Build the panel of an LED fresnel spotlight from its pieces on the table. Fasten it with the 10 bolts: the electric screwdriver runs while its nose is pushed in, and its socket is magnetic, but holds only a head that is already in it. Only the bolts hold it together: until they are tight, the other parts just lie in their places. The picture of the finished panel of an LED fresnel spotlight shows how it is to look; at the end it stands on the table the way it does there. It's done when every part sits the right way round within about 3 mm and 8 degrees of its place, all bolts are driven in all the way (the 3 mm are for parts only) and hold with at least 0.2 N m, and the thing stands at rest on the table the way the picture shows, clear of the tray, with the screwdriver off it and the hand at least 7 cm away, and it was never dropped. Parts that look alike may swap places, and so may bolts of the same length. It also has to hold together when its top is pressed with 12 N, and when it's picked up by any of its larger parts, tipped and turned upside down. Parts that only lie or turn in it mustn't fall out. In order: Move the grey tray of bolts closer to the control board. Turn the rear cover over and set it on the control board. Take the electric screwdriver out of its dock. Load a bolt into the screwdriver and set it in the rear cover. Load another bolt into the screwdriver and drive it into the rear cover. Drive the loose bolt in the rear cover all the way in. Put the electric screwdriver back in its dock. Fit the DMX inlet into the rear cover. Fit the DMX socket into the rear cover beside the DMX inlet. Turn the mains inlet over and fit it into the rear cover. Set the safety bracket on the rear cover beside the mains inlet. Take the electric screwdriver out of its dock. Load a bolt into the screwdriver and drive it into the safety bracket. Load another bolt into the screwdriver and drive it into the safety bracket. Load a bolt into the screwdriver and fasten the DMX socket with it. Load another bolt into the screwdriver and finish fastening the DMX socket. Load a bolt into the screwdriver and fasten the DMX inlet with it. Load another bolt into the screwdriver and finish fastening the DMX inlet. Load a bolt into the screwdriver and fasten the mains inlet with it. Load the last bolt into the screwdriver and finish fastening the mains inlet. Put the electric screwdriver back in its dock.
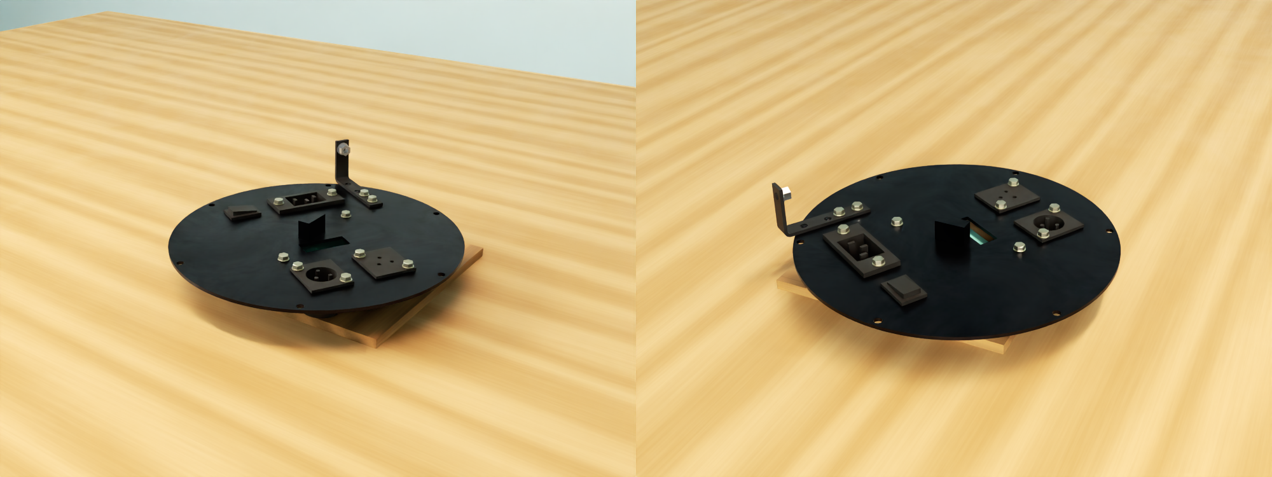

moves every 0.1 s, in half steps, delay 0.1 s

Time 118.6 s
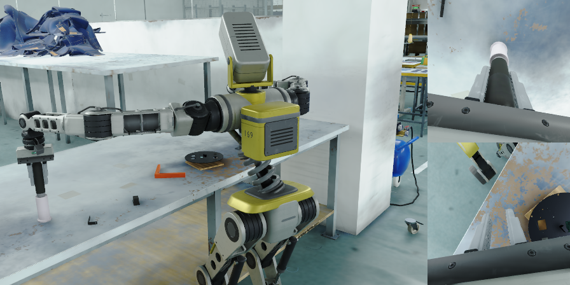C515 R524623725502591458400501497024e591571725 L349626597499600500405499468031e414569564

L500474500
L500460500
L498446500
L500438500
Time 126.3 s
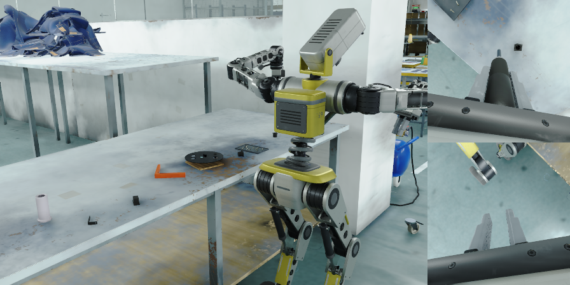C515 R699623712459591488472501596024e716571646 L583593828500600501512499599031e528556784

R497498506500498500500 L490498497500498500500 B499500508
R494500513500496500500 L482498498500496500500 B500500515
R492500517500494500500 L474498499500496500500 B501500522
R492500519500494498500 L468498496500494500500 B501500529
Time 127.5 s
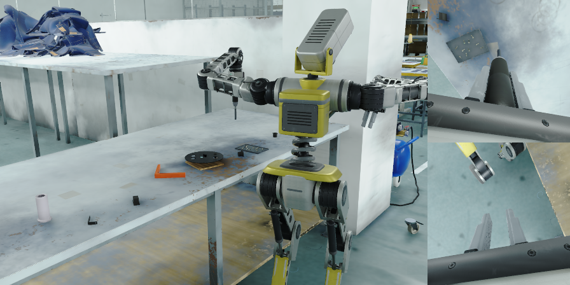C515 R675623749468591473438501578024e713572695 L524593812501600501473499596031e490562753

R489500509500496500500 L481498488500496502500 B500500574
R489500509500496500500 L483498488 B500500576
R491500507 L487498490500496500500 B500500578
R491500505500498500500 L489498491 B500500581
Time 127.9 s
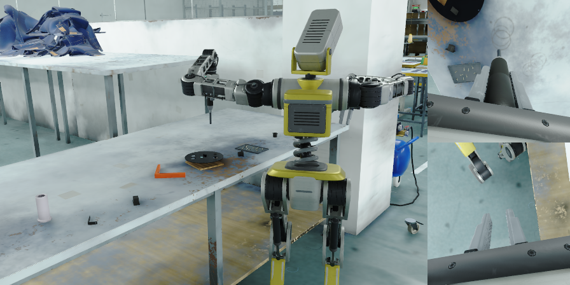C515 R650623769476591465418501557024e699572730 L487593787500600501447499585031e470565717

R492500503 L491498491500498500500 B500500583
R492500503500498500500 L493498491 B500500584
L497498494 B500500584
B500500584
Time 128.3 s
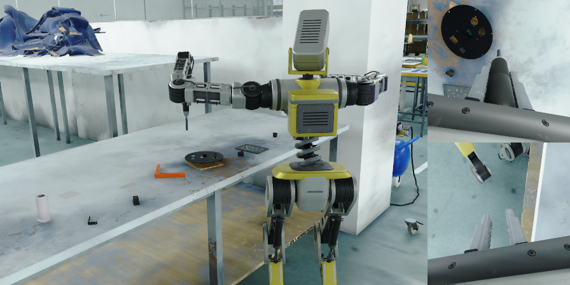C515 R622623781486591460406501534024e678572756 L460593754500600501426500568031e462566683

R500500500 B500500584
B500500583
R502500500 L502498502 B500500581
R506500499 L504498504 B500500578
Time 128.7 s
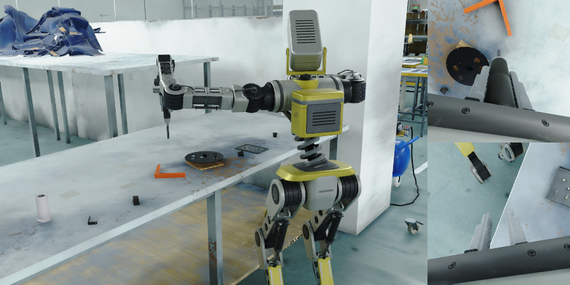C515 R596623785496591458401501512024e661572771 L445593722500600501413500549031e462566658

R508500499 L503498508 B500500576
R508500501502502500500 L503498510500502500500 B500500573
R510500501 L503498512 B500500570
R512498501500504500500 L502498514500502500500 B500500566
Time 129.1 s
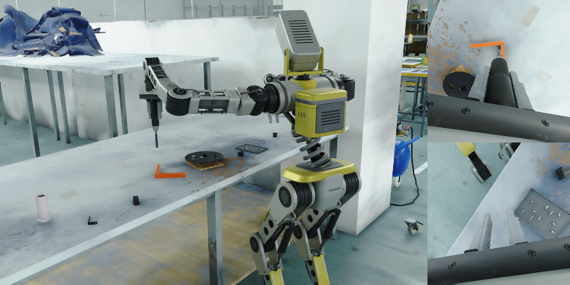C515 R569623782506591459401501486024e632572786 L437594684500600501403499526031e471565623

R514498504 L502496518500504500500 B500500562
R513500506500504500500e516492500 L502496520500504500500 B500500556
R515500506500504500500 L499498522500504502500e494494515 B500500551
R517502506500504500500e520498502 L499498524500504502500 B500500546
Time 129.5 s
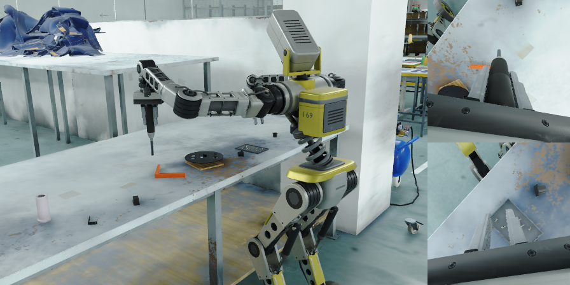C515 R551623777513591460404501471024e615571792 L437593660500600501401499511031e480562605

R519502506500504500500 L499498526500504500500 B500500541
R517496508500506502500 L499494528500506500500 B500500534
R519502508500506500500 L497500528500506500500 B500500528
R519500510500506500500 L496498532500506500500 B500500522
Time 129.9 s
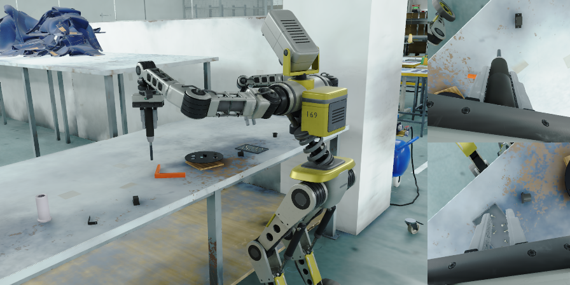C515 R543623773515591461407500464024e606571794 L439593647499600500400499503031e486561596

R521500511500506500500 L496498532500506500500 B500500515
R521500511500506500500 L496498532500506500500 B500500508
R521500511500506500500 L496498532500506500500
R519500508498504500500 L497496528
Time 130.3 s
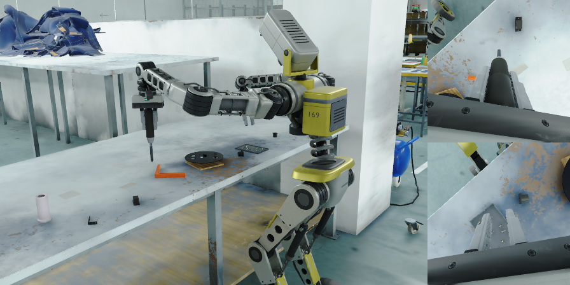C515 R543623773516591462407501464024e607571796 L439594647499600500400499503031e486559597

R515500506498504500500 L498496520500504500500
R508500503500502500500 L499498510
hold
L500498500
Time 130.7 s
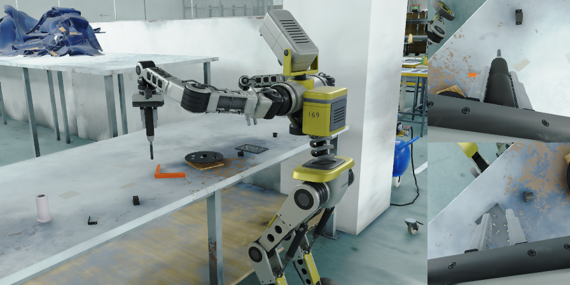C515 R546623775514591461406500466024e610571796 L438593652499600500400499506031e484557600

hold
hold
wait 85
R502504500502496504485 L504498504500502500500
R502512500505488511500 L511500513500506500500
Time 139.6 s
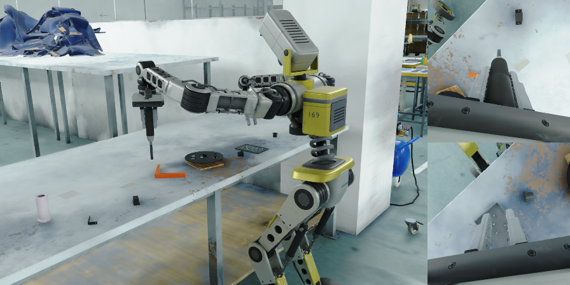C515 R546623775515591461406500466024e610571796 L438593652499600500400499506031e484557600

R504526502510476519500 L523502531500514500500
R505540507515460528500 L535502548500520500500
R507552509520446535500 L547502564500526500500
R507560511528436540500 L556504575500532500500
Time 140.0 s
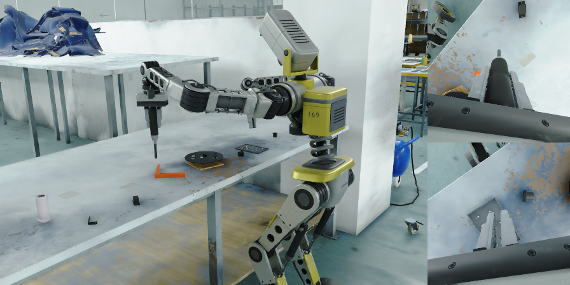C515 R547629775508595469414491449009e614573796 L442594658499600500401499515031e483557601

R509564509534432538500 L559506583500536500500
R509564507536432535500 L556506587500536500500
R507558507533440526500 L556506587500536500500e483476554
R503548506528452519500 L558506585500536498500
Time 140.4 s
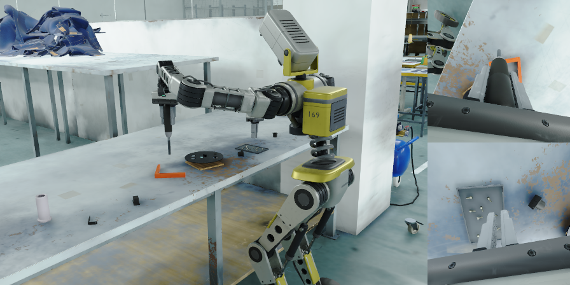C515 R549643777491599492453489412009e623577796 L455596676499600500408499540031e480554610

R502536504519468512500 L561506584502536498500
R502526502509484505500 L559506583502536500500
R500514502506494503500 L559506583500536500500
R500506500502498500500 L559508582500536500500
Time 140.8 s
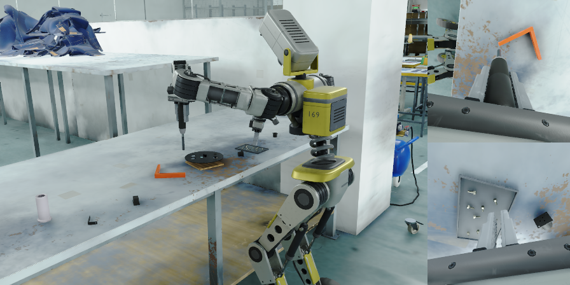C515 R549651778481598504479500402009e627580796 L469597697500600501425499566031e476550628

L559506582502536500500e499484574
L561506580500536500500
L561504580500536500500
L561506582502536500500
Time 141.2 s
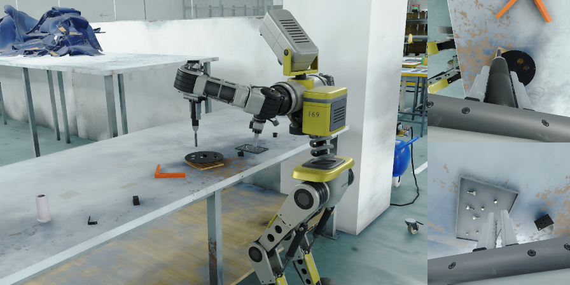C515 R549652778481598504480500402009e626580796 L482599715500600500446500584031e477547645

L561506584502536500500
L563504584500536500500
L561506584500536500500
L560508586502536500500
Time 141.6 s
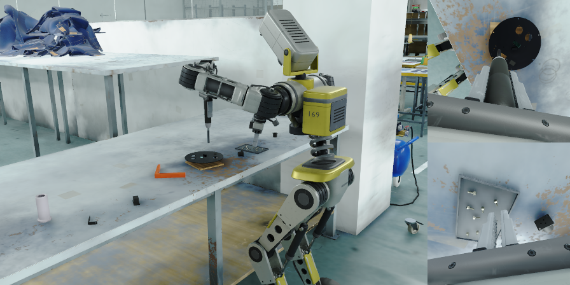C515 R549652778481598504479500402009e626580796 L496601733500600500471500596031e482548665

L560506586502536500500
L561506584500536500500
L555504577500534500500
L548504568502530500500
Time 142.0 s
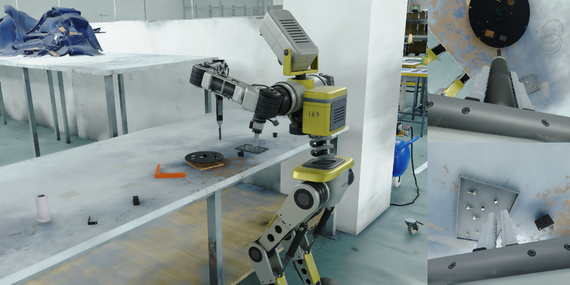C515 R549652778481598504479500402009e626580796 L508603750500600500495500600031e489549680

L536502553502522500500
L524500537502514500500
L514500522502508500500
hold
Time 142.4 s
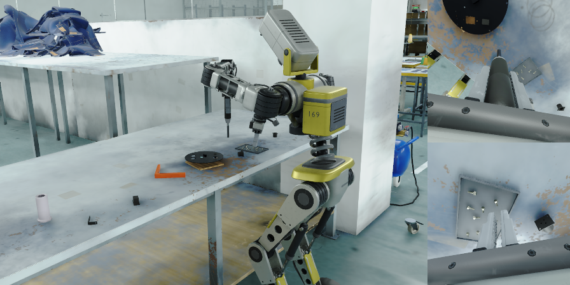C515 R549652778481598504479500402009e626580796 L516604762500600500513500599031e499552691

hold
hold
hold
hold
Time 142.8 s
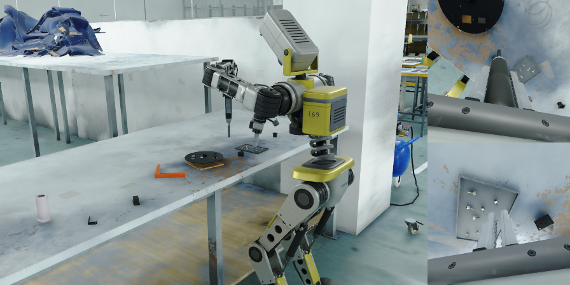C515 R549652778481598504479500402009e626580796 L517604763500600501514499599031e500552692

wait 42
R502504500500502500500
R502510500500504500500
R502518500500506500500
R502526502500508500500
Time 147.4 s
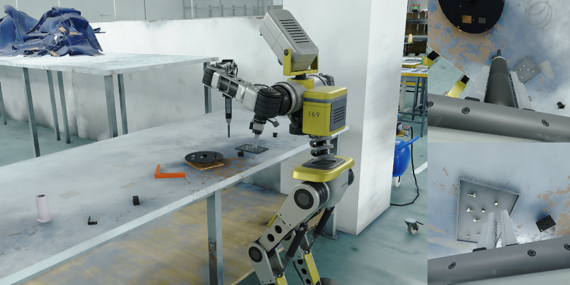C515 R549653778481598505477500403009e626581796 L517604763500600501514499599031e500552692

R500524502
R500518500500502500500
R498510498
R500506500
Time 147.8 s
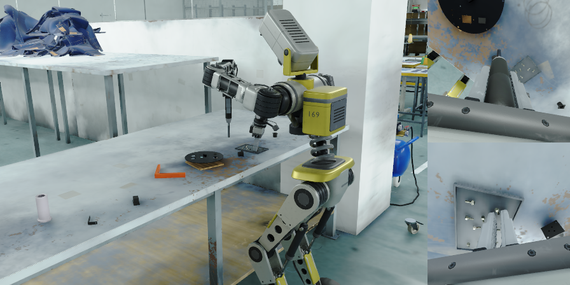C515 R549658779482598505474500403009e626583795 L517604763500600501514499599031e500552692

R500504500
R500504500500502500491
hold
hold
hold
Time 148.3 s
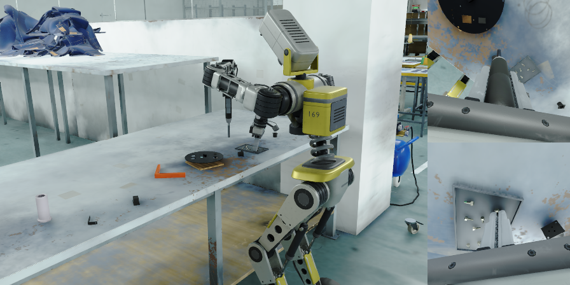C515 R549658779482598505473500404002e625583795 L517604763500600501514499599031e500552692

hold
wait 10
R500496500
R498486500498504502500
R490466499491514507500
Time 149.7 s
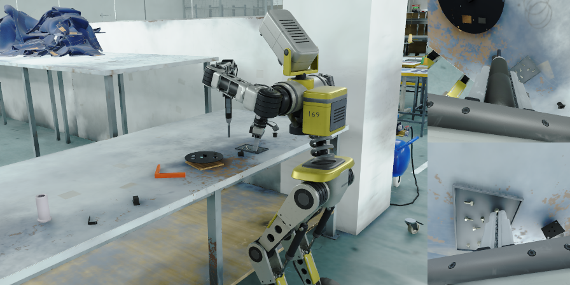C515 R549658779482598505473500404002e626583795 L517604763500600501514499599031e500552692

R486452496483526510500
R479444491470542513500e518480500
R471442487460556515500
R468448484452564516500
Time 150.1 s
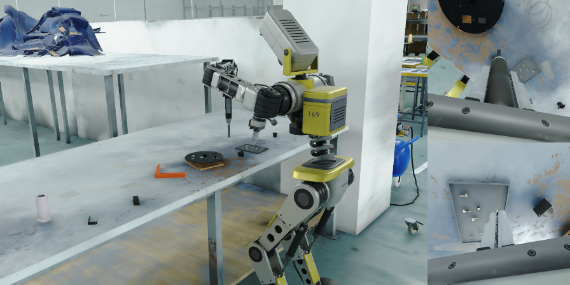C515 R545647777473596494451481415002e630579795 L517604763500600501514499599031e500551692

R468456484444566513500
R467464488441564509500
R465474488437562505500
R465484486434560500500
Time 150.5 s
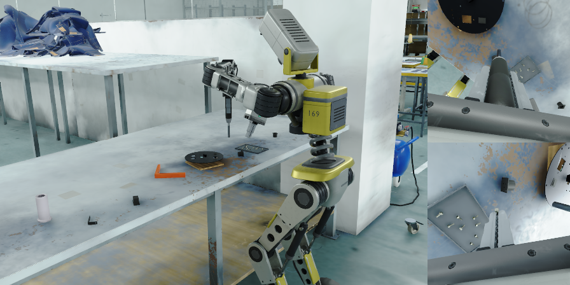C515 R539638774459588475424452456002e633580795 L517604763500600501514499599031e500551692

R465490486432558498500
R465500486430554494500
R465508486427550489500
R465518488425544485500e478534497
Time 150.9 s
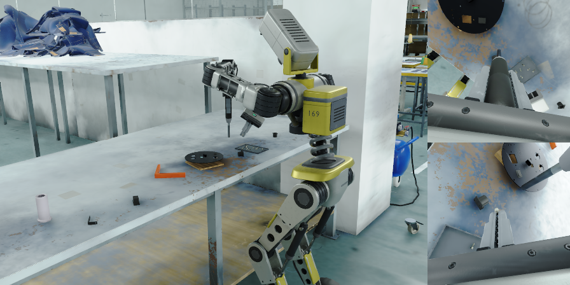C515 R531636771445570455417448519002e632584794 L517604763500600501514499599031e500551692

R465526486425538483500
R466528482434530482500
R468526478446524483500
R471522476461516489500
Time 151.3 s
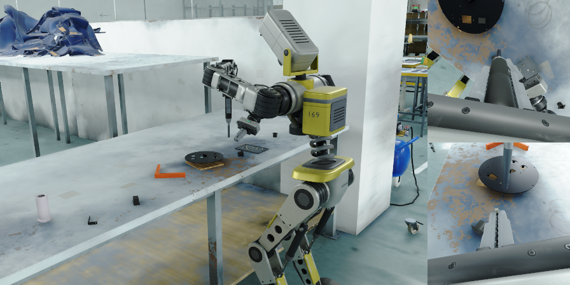C515 R523642767437546438426487566002e625595792 L517604763500600501514499599031e500552692

R473514477477508493500
R478506481
R488502486
R495500493
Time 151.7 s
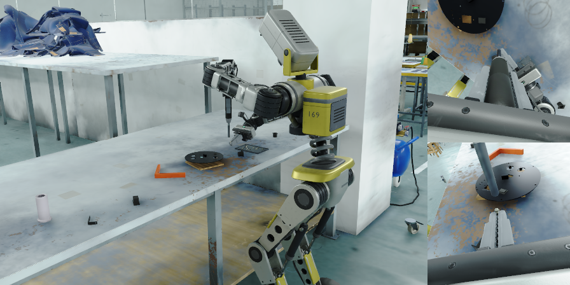C515 R517644763435540435429500571002e621599791 L517604763500600501514499599031e500552692

hold
hold
hold
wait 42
L500504500
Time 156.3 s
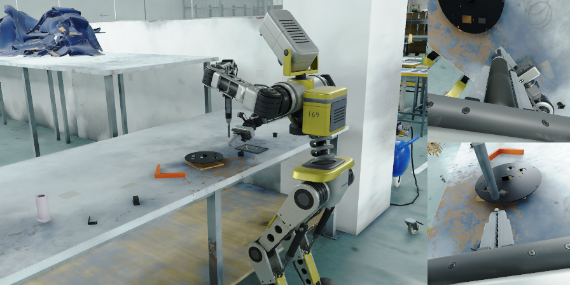C515 R517645762435540435429500571002e621599791 L517604763500600501514499599031e500552692

L500510498
L502516498
L502520498
L502518498
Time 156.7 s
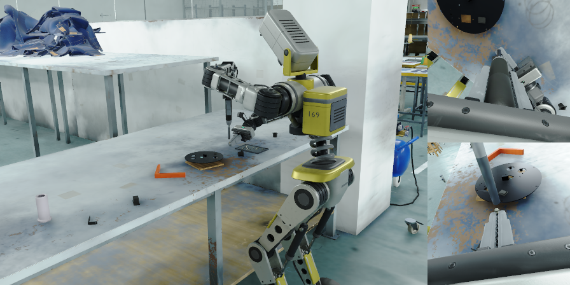C515 R517645762435540435429500571002e621599791 L517607762500600501514499599031e499553692

L500512500
L500508500
L500504500
hold
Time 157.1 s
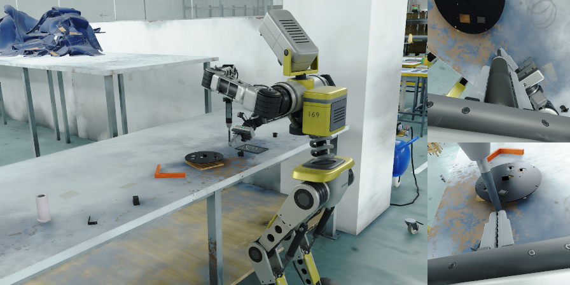C515 R517645762435540435429500571002e621599791 L517610762500600501514499599031e499555692

hold
L500500500
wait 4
R500496500498500502500 L502500498
L504500496
R500498500 L507500495
